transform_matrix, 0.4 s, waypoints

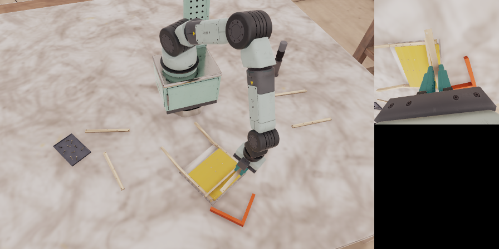R 474 65 97, -11 -13 -99, 85 50 -16, 13. Camera 901 -280 1010, -59 19 -78, 30 95 0
matrix: -0.516 0.849 -0.109 0.474 0.855 0.503 -0.126 0.065 -0.052 -0.159 -0.986 0.097; gripper: 0.013

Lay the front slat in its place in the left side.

matrix: -0.430 0.886 -0.171 0.487 0.903 0.423 -0.079 0.054 0.002 -0.189 -0.982 0.068; gripper: 0.009
